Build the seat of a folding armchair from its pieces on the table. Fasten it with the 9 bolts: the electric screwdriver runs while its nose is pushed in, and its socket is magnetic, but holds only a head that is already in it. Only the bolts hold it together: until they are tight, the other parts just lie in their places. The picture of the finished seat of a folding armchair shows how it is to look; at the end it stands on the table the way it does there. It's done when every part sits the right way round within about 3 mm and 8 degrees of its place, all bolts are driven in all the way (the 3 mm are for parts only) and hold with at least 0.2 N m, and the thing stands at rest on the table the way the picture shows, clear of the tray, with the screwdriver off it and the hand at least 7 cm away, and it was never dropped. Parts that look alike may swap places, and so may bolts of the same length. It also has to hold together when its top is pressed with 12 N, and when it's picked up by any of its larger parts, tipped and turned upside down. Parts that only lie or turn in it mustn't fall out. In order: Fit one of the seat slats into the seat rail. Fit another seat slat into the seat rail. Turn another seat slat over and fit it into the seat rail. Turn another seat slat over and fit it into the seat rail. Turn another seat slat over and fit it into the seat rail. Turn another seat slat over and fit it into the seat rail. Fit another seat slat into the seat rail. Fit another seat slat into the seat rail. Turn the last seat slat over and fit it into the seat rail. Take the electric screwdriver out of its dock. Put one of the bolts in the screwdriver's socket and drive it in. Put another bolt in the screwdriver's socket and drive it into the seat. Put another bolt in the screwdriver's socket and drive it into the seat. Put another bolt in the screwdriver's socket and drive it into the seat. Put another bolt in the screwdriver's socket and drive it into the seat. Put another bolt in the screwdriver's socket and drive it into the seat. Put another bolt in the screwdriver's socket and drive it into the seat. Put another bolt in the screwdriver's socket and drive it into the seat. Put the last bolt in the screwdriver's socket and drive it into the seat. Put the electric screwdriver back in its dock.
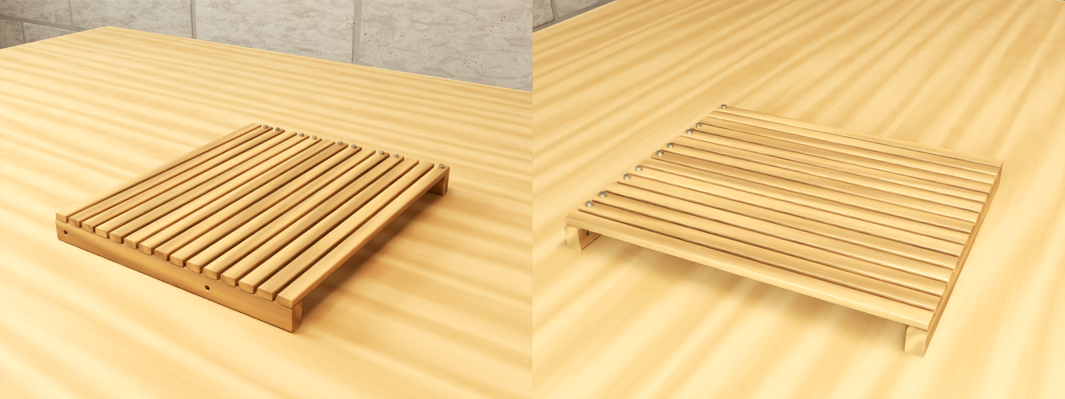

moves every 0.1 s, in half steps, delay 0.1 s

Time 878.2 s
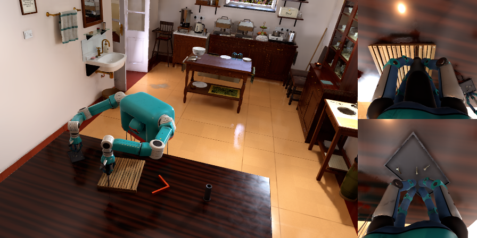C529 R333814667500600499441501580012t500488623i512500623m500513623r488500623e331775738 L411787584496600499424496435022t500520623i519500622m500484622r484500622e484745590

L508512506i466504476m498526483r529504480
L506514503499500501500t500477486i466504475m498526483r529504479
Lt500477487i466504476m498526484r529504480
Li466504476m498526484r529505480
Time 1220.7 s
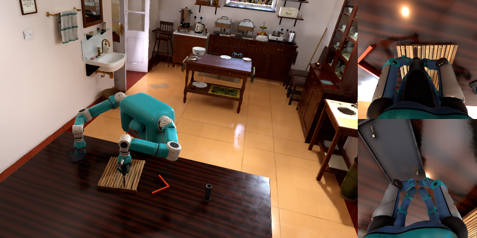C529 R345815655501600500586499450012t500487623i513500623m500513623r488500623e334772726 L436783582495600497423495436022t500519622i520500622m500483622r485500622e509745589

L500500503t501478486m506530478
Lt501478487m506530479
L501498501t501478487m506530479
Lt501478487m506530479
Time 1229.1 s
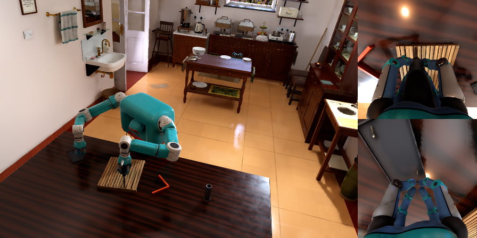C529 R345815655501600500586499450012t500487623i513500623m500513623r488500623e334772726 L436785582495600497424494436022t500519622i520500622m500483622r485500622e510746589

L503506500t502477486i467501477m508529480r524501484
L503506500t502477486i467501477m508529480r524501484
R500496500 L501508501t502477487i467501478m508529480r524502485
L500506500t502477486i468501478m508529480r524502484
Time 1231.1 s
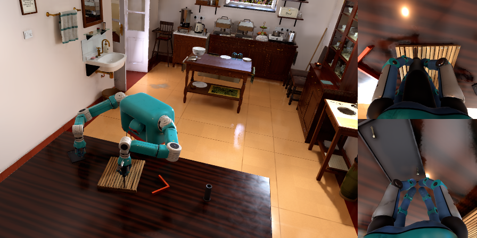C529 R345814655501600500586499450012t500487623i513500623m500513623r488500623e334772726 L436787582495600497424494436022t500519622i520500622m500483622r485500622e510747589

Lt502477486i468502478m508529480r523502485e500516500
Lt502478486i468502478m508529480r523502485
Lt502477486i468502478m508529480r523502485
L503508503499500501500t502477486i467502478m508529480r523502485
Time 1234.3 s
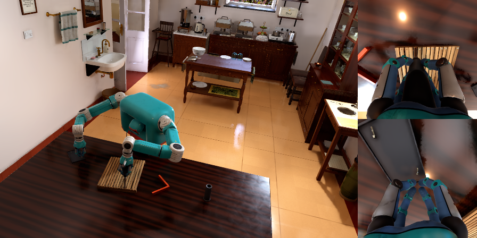C529 R345814655501600500586499450012t500487623i513500623m500513623r488500623e334772726 L438788583490599492424487436022t500519622i520500622m500483622r485500622e514748590

Lt502477486i468502479m509529480r523502485
Lt502478487i468502479m509529480r523502486
Lt502478487i468502479m509529480r523502486
Lt502478487i468502479m509529480r522502486
Lt502477486i468502479m509528480r522502485
Lt502477486i468502479m509528480r522502485
Lt502478487i468502479m509528481r522502486
Lt502478487i468502479m509528481r522502486
Lt502478487i468502479m509528481r522502486e500526500
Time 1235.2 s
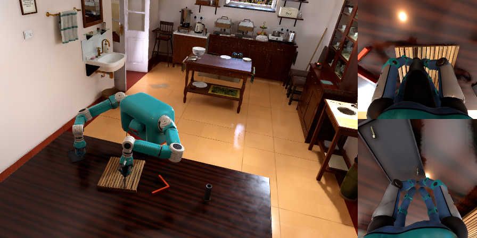C529 R345814655501600500586499450012t500487623i513500623m500513623r488500623e334772726 L438788583490599492424487436022t500519622i520500622m500483622r485500622e514748590

Lt502477487i468502479m509528481r522502486
Lt502480489i471502482m509525484r519502489
R500496500 Lt501485492i478503488m508519489r515503492
Lt501488495i483503492m506514493r511503495
L501514499t501491496i486503494m505510495r508503496
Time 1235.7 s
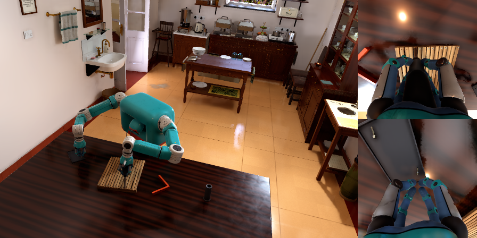C529 R345814655501600500586499450012t500487623i513500623m500513623r488500623e334772726 L438788583490599492424487436023t500519622i520500622m500483622r485500622e514751590

L501512499499500499500t501493497i488503495m504508497r506503497
Lt501494498i490503496m504506498r505503498
L500512497497500500500t500495498i492503497m503505498r504503498
L502512496i493502498m503504499r504503499
L503514497497498500500t500496499i494502498m502504499r503502499
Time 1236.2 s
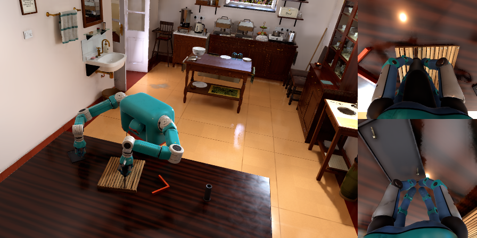C529 R345814656501600500586499450012t500487623i513500623m500513623r488500623e334772726 L438788583490599491424487436024t500520623i520500622m500482622r484500622e514751590

L503512497i494502498m502504499r503502499
Lt500497499i495502498m502504499r503502499
L502512496499500499500i495502498m502504499r503502499
Li495502498m502504499r503502499
Li495502499m502504499r503502499
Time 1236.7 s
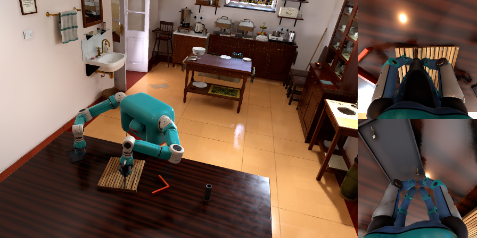C529 R345814656501600500586499450012t500487623i513500623m500513623r488500623e334772726 L438788583490599490424486436025t500519623i521500622m500481623r483500622e514751590

Li495502499m502504499r503502499
Li495502498m502504499r503502499
Li495501498m502504499r503502499
Li496501498m502504499r503502499
Lt500491496i487502494m502513494r511502495
Lt500484492i477502488m502525486r523502487
Lt500477486i468502479m502533477r531502478
L503512497i469502479m502533477r531502478
L503508497i469502479m502532477r530502478
L504500496i469502480m502532478r530502479
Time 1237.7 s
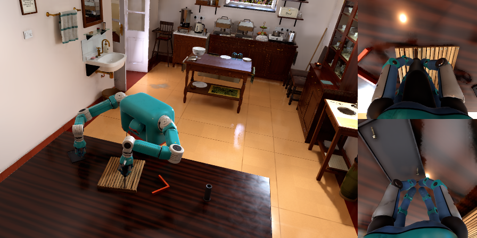C529 R345814656501600500586499450012t500487623i513500623m500513623r488500623e334772726 L438788583490599490424486436022t500518622i519500622m500483622r485500622e514751590

L504496496i469502480m502532478r530502479
Li469502480m502532478r530502479
Li469502480m502532478r530502479
Li469502480m502532478r530502479
Li469501480m502532478r530502479
Li469501480m502532478r530501479
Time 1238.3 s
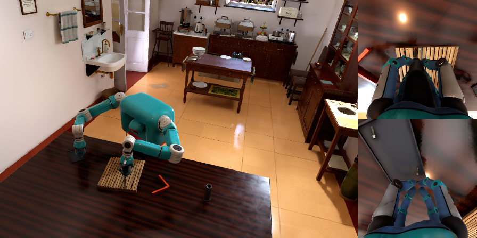C529 R345814655501600500586499450012t500487623i513500623m500513623r488500623e334772726 L438787583490599490424486436022t500518622i519500622m500482622r485500622e514750590

Li469501480m502532478r530501479
Li469501480m502532478r530501479
Li469501480m502532478r530501479
Li469501480m502532477r530501479
Li469501480m502532477r530501479
Li469501480m502532477r530501479
Li469501480m502532477r530501479
Li469501480m502532477r530501479
Li469501480m502532477r530501479
Li469501480m502532477r530501479
Li469501480m502532477r530501479
Li469501480m502532477r530501479
Li469501480m502532477r530501479
Li469501480m502532477r530501479
Li469501480m502532477r530501479
Li469501480m502532477r530501479
Li469501480m502532477r530501479
Lm502532477r530501479
Lm502532477
Lm502532477
Lm502532477
Lm502532477
Lm502532477
Lm502532477
Lm502532477
Lm502532477
Lm502532477
Lm502532477
Lm502532477
Lm502532477
Lm502532477
Lm502532477
Lm502532477
Lm502532477
Lm502532477
Lm502532477
Lm502532477
Lm502532477
Lm502533477
Lm502533477
Lm502533477
Lm502532477
Lm502532477
Lm502533477
Lm502533477r529500480
Lm502533476
Li469499480m502533476
Li469499480m502533476
Li469499480m502533476
Li469499480m502533476
Li469499480m502533476r529499480
Li469499480m502533476r529499480
Li469499480m502533476r529499480
Li469499480m502533476r529499480
R500504506t500502499i497500499m500497499r503500499 Li469499480m502533476r529499480
R498516513t500506497i492500496m500491496r508500496 Li469499480m502533476r529499480
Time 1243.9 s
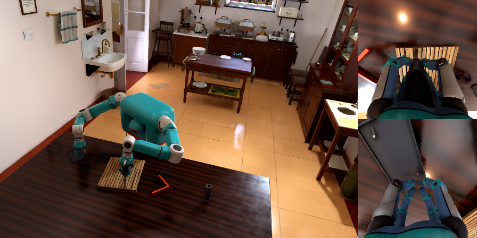C529 R345815655501600500586499450012t500487623i512500623m500513623r488500623e334772726 L438787583490599490424486436022t500518622i519500622m500483622r485500622e514750590

R498522516t500509496i487500493m500486493r514500493 Li469499480m502533476r529499480
R500520511t500510495i486500492m500486492r514500492 Li469499480m502533476r529499480
R500518506m500488493 Li469499480m502533476r529499480
R500514503m500488493 Li469499480m502533476r529499480
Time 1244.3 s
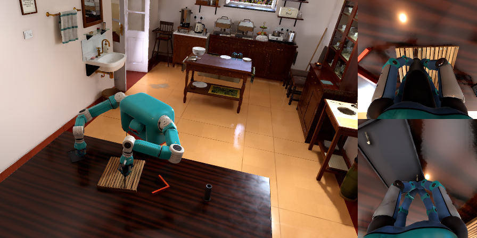C529 R344819658501600500586499450001t500493621i506500620m500507621r494500621e334775729 L438787583490599490424486436022t500518622i519500622m500483622r485500622e514750590

R500510500t500507496r511500493 Li469499480m502533476r529499480
Ri489500494 Li469499480m502533476r529499480
Li469499480m502533476r529499480
Li469499480m502533476r529499480
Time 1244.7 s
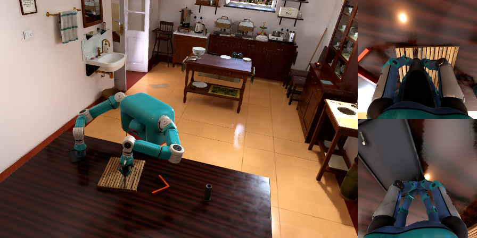C529 R344822658501600500586499450000t500493621i506500620m500507621r494500620e334776730 L438787583490599490424486436022t500518622i519500622m500483622r485500622e514750590

Li469499480m502533476r529499480
Li469499480m502533476r529499480
Li469499480m502533476r529499480
Li469499480m502533476r529499480
Li469499480m502533476r529499480
R503498500 Li469498480m502533476r529499480
R503500500 Li469498480m502533476r529499480
Li469498480m502533476r529498480
R500500500 Li469498480m502533476r529498480
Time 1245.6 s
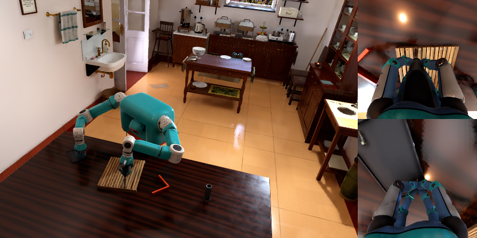C529 R344822658501600500586499450000t500493621i506500621m500507621r494500620e334776730 L438787583490599490424486436022t500518622i519500622m500483622r485500622e514750590

R500502500t500505498i492500496m500492496r508500496 Li469498480m502533476r529498480
Rt500501499i497500498m500496498r503500499 Li469498480m502533476r529498480
Li469498480m502533476r529498480
Rt500502499i496500498m500495497 Li469498480m502533476r529498480
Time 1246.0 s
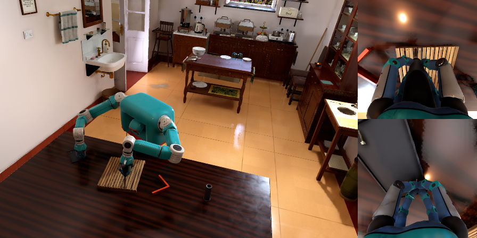C529 R344823658501600500586499450001t500493621i507500621m500507621r494500621e334776730 L438787583490599490424486436022t500518622i519500622m500483622r485500622e514750590

R500500500r504500498 Li469498480m502533476r529498480
R496500498 Li469498480m502533476r529498480
R490500495i496500498 Li469498480m502533475r529498480
R487500493 Li469498480m502533475r529498480
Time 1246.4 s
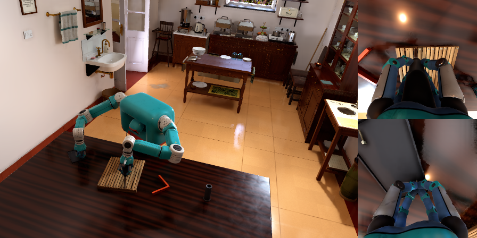C529 R344823658501600500586499450000t500494621i506500621m500506621r495500620e334776730 L438787583490599490424486436022t500518622i519500622m500483622r485500622e514750590

R487500493 Li469498480m502533475r529498480
R487498493 Li469498480m502533475r529498480
R487498493 Li469498480m502533475r529498480
R487500493 Li469498480m502533475r529498480
